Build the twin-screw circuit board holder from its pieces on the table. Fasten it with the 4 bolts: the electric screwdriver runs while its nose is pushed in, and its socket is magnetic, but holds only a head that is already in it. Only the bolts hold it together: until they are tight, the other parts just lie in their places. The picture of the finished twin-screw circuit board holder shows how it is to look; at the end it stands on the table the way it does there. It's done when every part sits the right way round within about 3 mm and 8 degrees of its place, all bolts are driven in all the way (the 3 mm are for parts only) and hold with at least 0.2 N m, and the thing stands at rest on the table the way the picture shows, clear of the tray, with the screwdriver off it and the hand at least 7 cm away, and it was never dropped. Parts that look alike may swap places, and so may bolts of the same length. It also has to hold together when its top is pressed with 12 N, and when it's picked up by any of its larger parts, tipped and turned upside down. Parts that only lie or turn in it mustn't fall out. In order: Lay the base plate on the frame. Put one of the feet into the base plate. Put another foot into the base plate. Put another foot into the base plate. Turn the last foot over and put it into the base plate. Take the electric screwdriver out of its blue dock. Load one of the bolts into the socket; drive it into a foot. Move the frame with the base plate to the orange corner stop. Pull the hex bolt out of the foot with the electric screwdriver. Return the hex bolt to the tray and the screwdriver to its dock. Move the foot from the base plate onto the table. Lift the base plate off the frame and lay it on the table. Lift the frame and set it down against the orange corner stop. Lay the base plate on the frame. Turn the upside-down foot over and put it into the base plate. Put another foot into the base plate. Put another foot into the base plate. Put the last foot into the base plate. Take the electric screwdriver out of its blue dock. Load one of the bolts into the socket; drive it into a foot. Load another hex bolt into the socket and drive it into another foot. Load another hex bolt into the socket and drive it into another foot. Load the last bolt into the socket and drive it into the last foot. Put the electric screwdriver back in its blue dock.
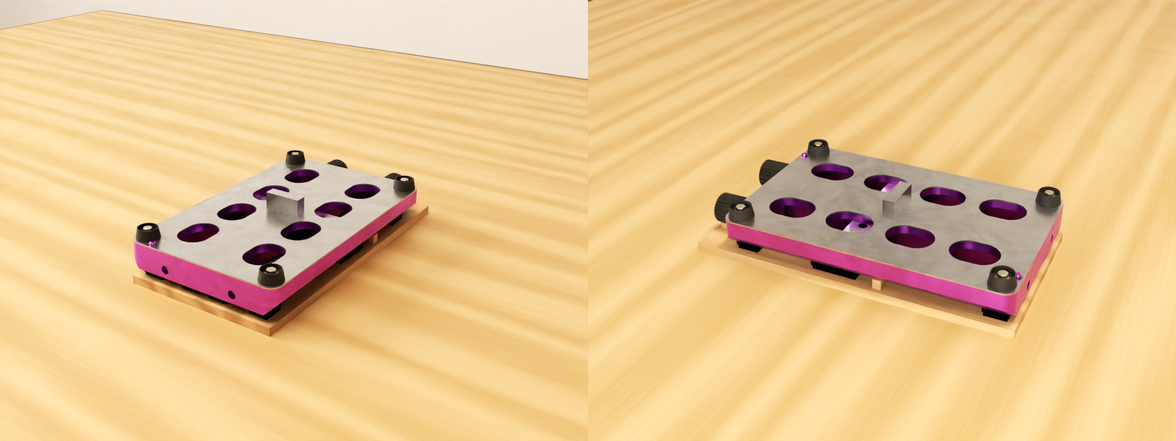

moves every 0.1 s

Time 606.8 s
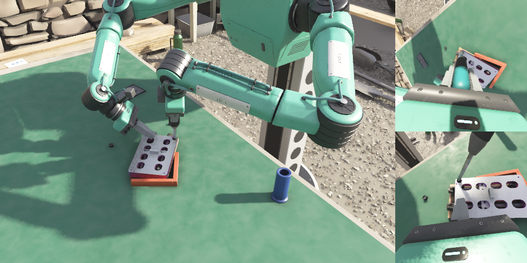C537 R464682490575566497498497400000e430610577 L483647471493588546505547412033e573614414

hold
hold
hold
hold
hold
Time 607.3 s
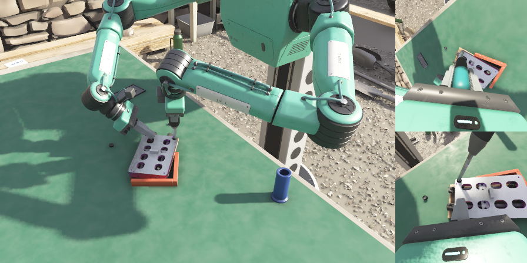C537 R464682490575566497498497400000e430610577 L483647471493588546505547412033e573614414

L502505495
L502504494
L501505494
L501504494
hold
hold
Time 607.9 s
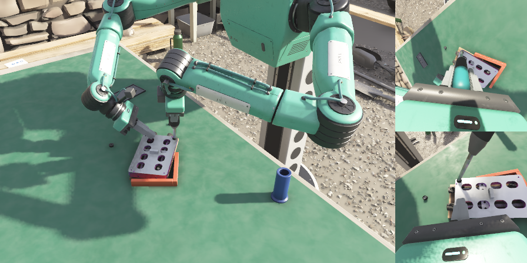C537 R464682490575566497498497400000e430610577 L483647471493588546505547412033e573614414

hold
hold
L502504495
hold
hold
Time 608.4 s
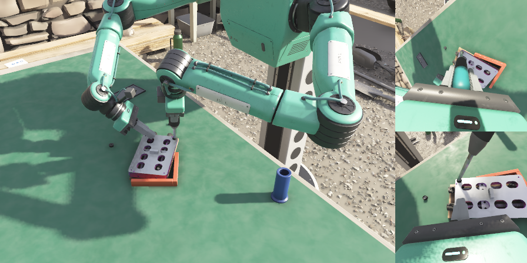C537 R464682490575566497498497400000e430610577 L483647471493588546505547412033e573614414

hold
L502505495
L501504494
Le504500499
hold
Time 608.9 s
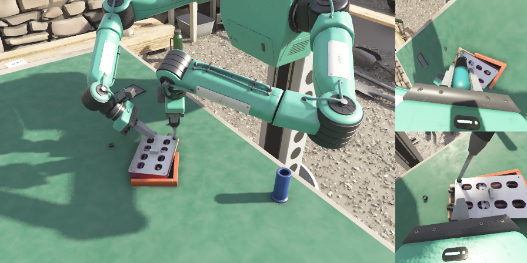C537 R464682490575566497498497400000e430610577 L483647471493588547505547412033e573613414

hold
R502517502 L502504495
R502518502
R502518503
R503519503
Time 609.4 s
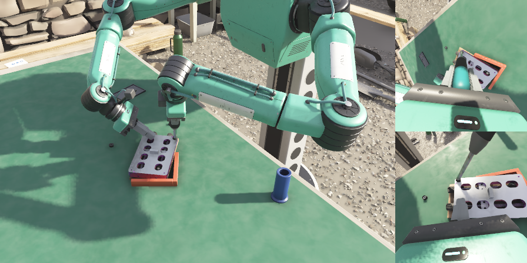C537 R464682489575566497498498400000e430610576 L484648469492586550506551414033e575614414

hold
R503520503
hold
hold
R503520504
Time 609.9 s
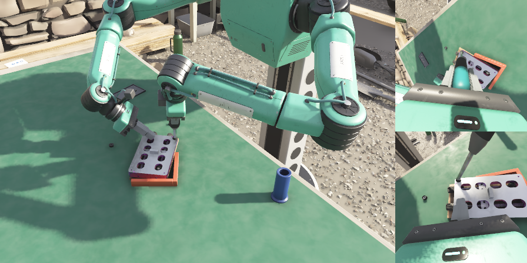C537 R464682489575566497498498400000e430610576 L484648469493586550506550414033e575614414

hold
hold
hold
hold
hold
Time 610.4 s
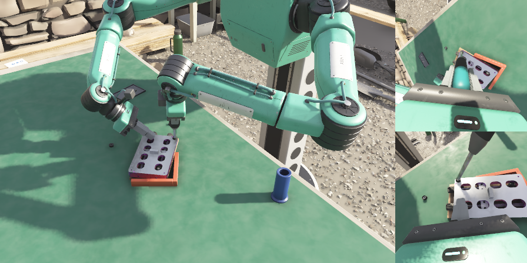C537 R464682489575566497498498400000e430610577 L484648469493586550506550414033e575614414

hold
hold
hold
hold
hold
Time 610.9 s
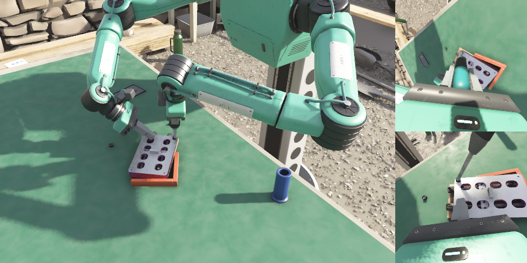C537 R464682489575566497498498400000e430611577 L484648469493586550506550414033e575614414

R502521503
hold
R502522503
hold
L499501501499500500500
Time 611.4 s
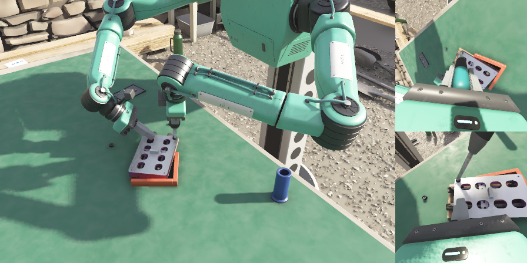C537 R464682489575566497498498400000e430611576 L484648470493586550506550414033e575614414

hold
hold
hold
hold
hold
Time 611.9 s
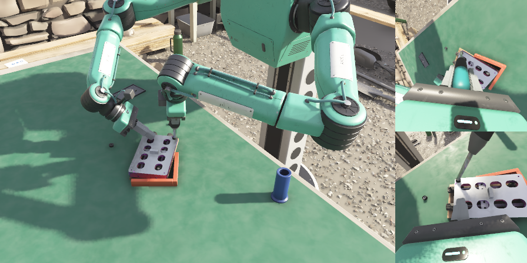C537 R464682489575566497498498400000e430611576 L484648470493586550506550414033e575614414

hold
hold
hold
hold
L501502499
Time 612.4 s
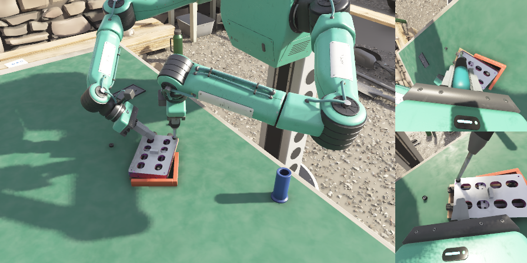C537 R464682489575566497498498400000e430611576 L484648470493586550506550414033e575614414

L502502499500500500500
L499502497
L496501497
L493501496500500499500
L493501496
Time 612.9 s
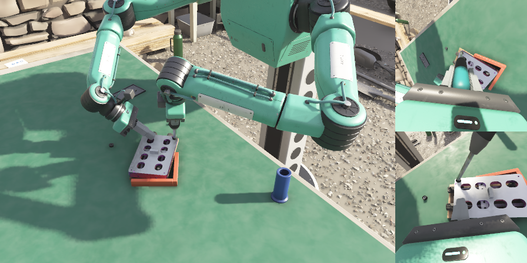C537 R464682489575566497498498400000e430611576 L483648469494585552506552415033e575615414

L497502496
L501501497499499502500
L502501497
hold
hold
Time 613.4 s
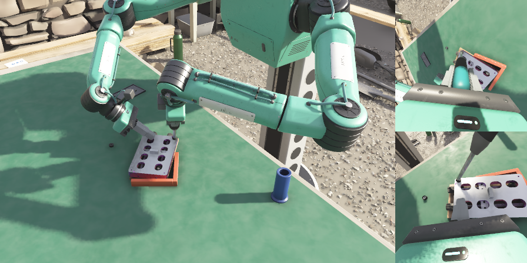C537 R464682489575566497498498400000e430611576 L484648468493584553506554416033e576615414

hold
hold
hold
hold
hold
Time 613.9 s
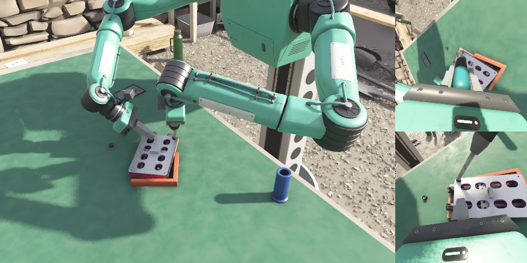C537 R464682489575566497498498400000e430611576 L484648468493584553506554416033e576615414

hold
hold
hold
hold
hold
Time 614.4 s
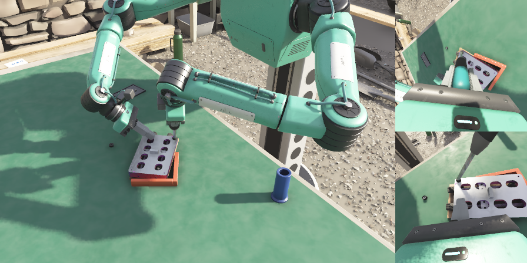C537 R464682489575566497498498400000e430611576 L484648468493584553506554416033e576615414

hold
hold
hold
hold
hold
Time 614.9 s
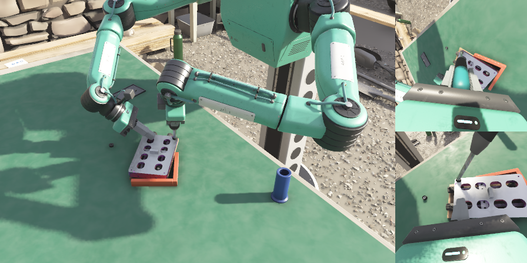C537 R464682489575566497498498400000e430611576 L484648468493584553506554416033e576615414

hold
hold
hold
hold
hold
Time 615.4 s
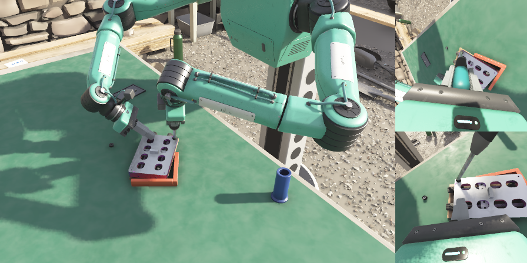C537 R464682489575566497498498400000e430611576 L484648468493584553506554416033e576615414

hold
hold
hold
hold
hold
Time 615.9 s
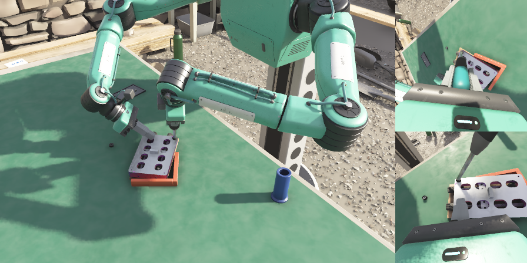C537 R464682489575566497498498400000e430611576 L484648468493584553506554416033e576615414

L499501499
hold
hold
hold
hold
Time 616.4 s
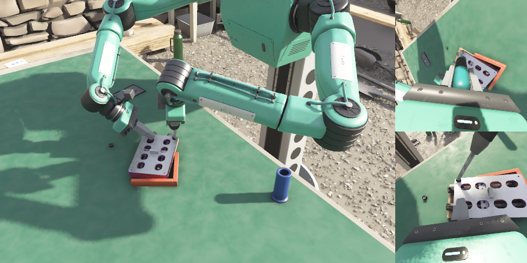C537 R464682489575566497498498400000e430611576 L484648468493584553506554416033e576615414

hold
hold
hold
hold
hold
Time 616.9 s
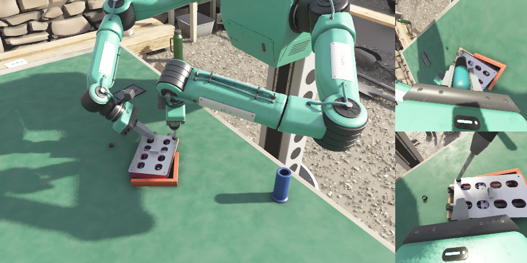C537 R464682489575566497498498400000e430611576 L484648468493584553506554416033e576615414

hold
hold
hold
hold
hold
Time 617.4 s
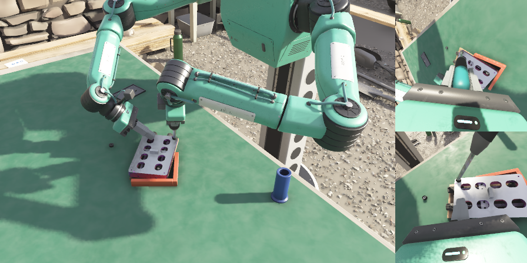C537 R464682489575566497498498400000e430611576 L484648468493584553506554416033e576615414

hold
hold
hold
hold
hold
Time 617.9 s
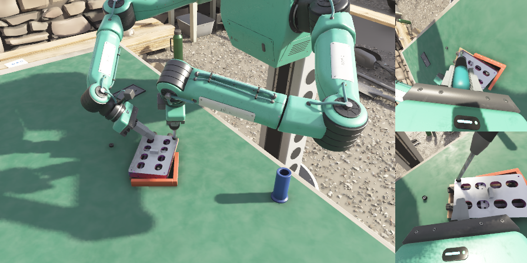C537 R464682489575566497498498400000e430611576 L484648468493584553506554416033e576615414

hold
hold
hold
hold
hold
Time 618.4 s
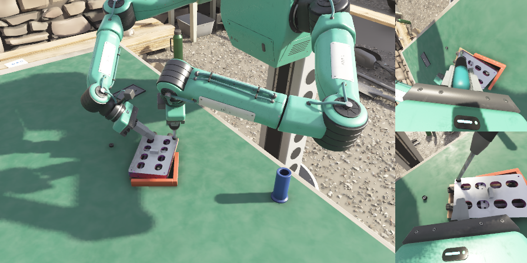C537 R464682489575566497498498400000e430611576 L484648468493584553506554416033e576615414

hold
hold
hold
hold
hold
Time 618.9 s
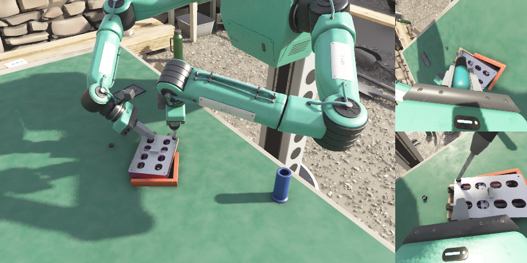C537 R464682489575566497498498400000e430611576 L484648468493584553506554416033e576615414

hold
L499502500
hold
L499502499
hold
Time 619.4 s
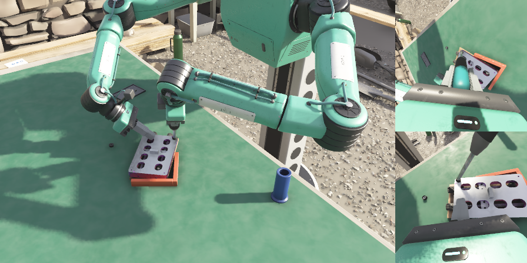C537 R464682489575566497498498400000e430611576 L483648468493584553506554416033e576615414

hold
hold
hold
hold
hold
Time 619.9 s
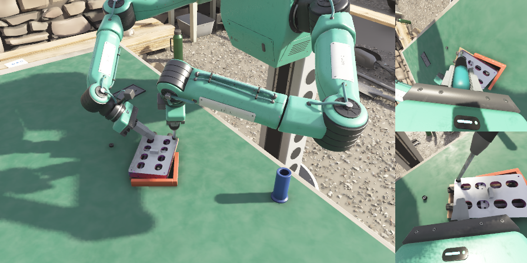C537 R464682489575566497498498400000e430611576 L483648468493584553506554416033e576615414

hold
hold
hold
hold
hold
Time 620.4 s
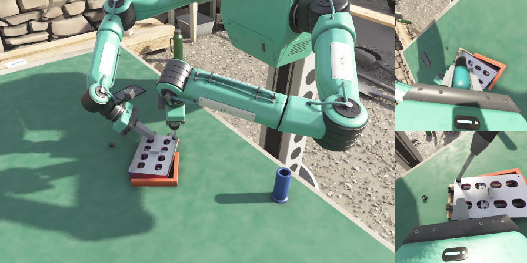C537 R464682489575566497498498400000e430611576 L484648468493584553506554416033e576615414

hold
hold
hold
hold
hold
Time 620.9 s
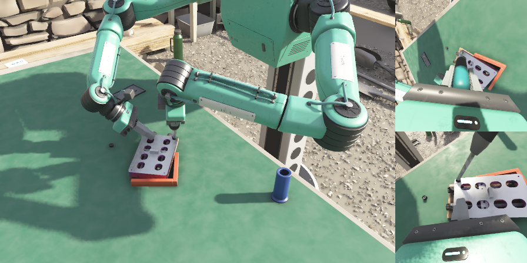C537 R464682489575566497498498400000e430611576 L484648468493584554506554416033e576615414

hold
hold
L499502500
hold
hold
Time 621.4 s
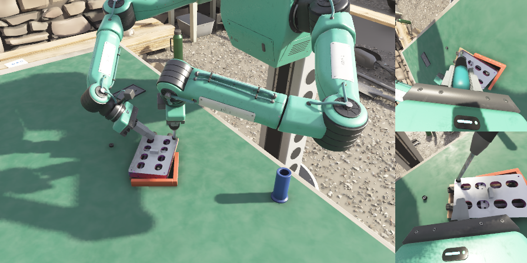C537 R464682489575566497498498400000e430611576 L484648468493584553506554416033e576615414

hold
hold
hold
hold
hold
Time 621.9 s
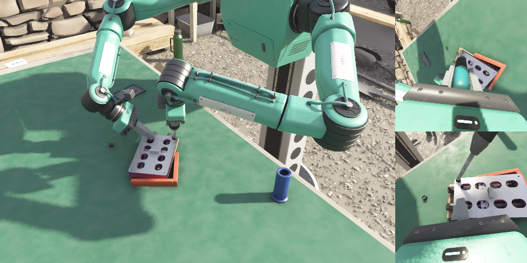C537 R464682489575566497498498400000e430611576 L484648468493584553506554416032e576615414

hold
hold
hold
hold
hold
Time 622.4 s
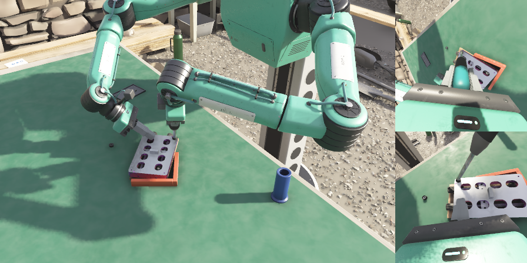C537 R464682489575566497498498400000e430611576 L484648468493584553506554416033e576615414

hold
hold
hold
hold
hold
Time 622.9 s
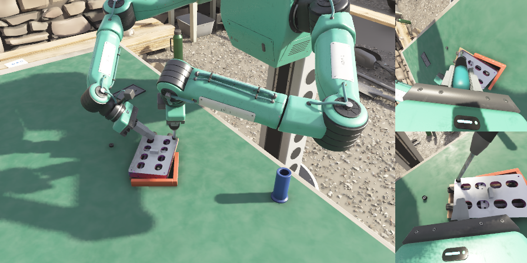C537 R464682489575566497498498400000e430611576 L484648468493584553506554416032e576615414

hold
L499501499
L499500498
L499499498
L499499498
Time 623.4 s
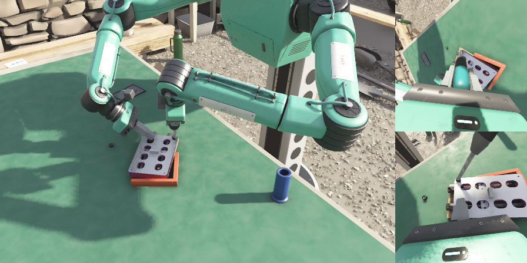C537 R464682489575566497498498400000e430611576 L484648467493584553506554416033e576615414

hold
L498499498
hold
hold
hold
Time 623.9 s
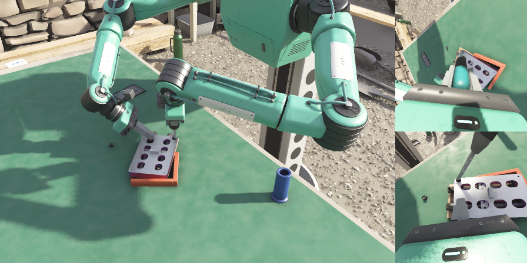C537 R464682489575566497498498400000e430611576 L483647467493584553506554416033e576615414

L499500499
hold
hold
hold
hold
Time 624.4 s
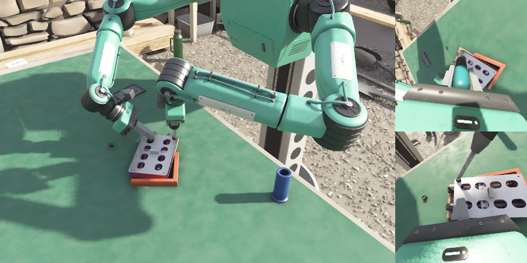C537 R464682489575566497498498400000e430611576 L483647467493585553506553416033e576615414

hold
hold
L499499498
hold
L499498497
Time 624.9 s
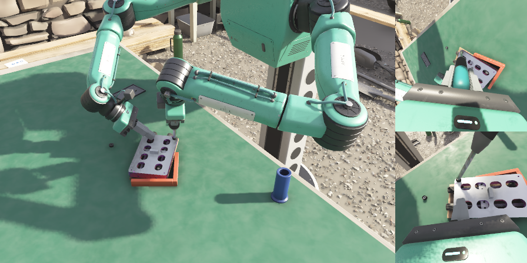C537 R464682489575566497498498400000e430611576 L483647467493584553506553416033e576614414

L499498497
hold
hold
hold
hold
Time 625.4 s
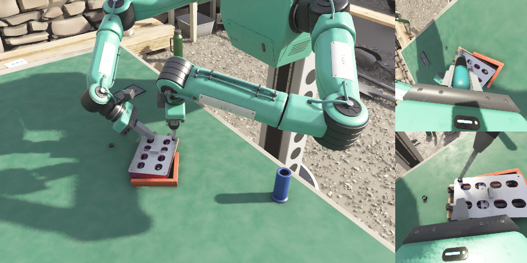C537 R464682489575566497498498400000e430611576 L483647466493585552506552415033e576614414

hold
hold
hold
hold
hold
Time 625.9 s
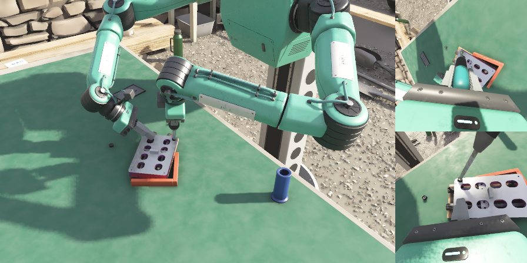C537 R464682489575566498498498400000e430611576 L483647466493585552506552415033e576614414

hold
L499499500
hold
hold
hold
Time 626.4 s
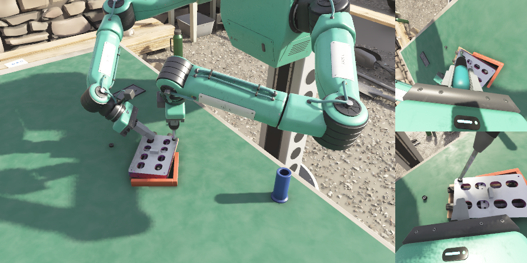C537 R464682489575566498498498400000e430611576 L483646466493585552506552415033e576614414

hold
hold
hold
hold
hold
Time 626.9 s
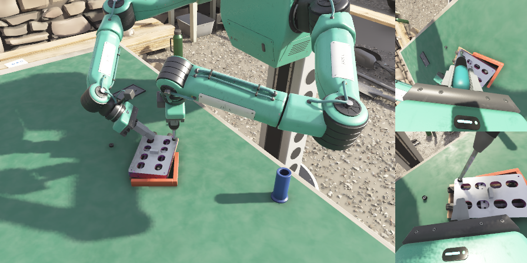C537 R464682489575566498498498400000e430611576 L483646466493585552506552415033e576614414

hold
hold
hold
hold
hold
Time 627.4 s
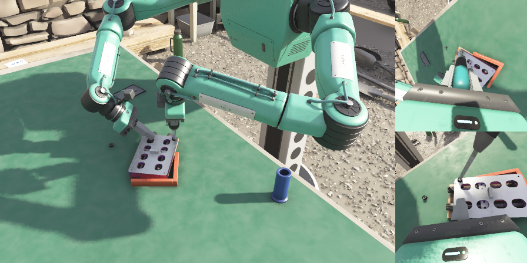C537 R464682489575566498498498400000e430611576 L483646466493585552506552415033e576614414

hold
hold
hold
hold
hold
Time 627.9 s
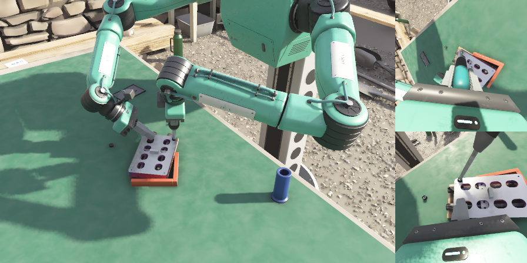C537 R464682489575566498498498400000e430611576 L483646466493585552506552415033e576614414

hold
hold
hold
hold
hold
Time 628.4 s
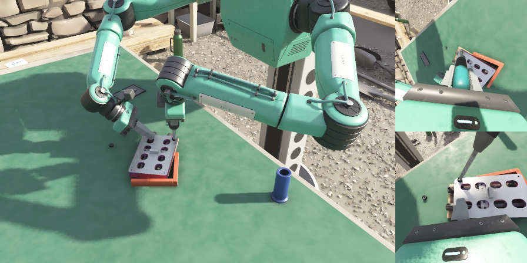C537 R464682489575566498498498400000e430611576 L483646466493585552506552415033e576614414

hold
hold
hold
hold
hold
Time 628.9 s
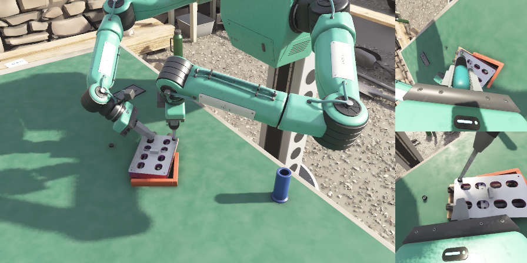C537 R464682489575566498498498400000e430611576 L483646466493585552506552415033e576614414

hold
hold
hold
hold
hold
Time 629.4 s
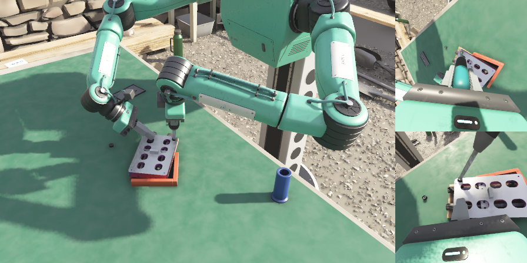C537 R464682489575566498498498400000e430611576 L483646466493585552506552415033e576614414

hold
hold
hold
hold
hold
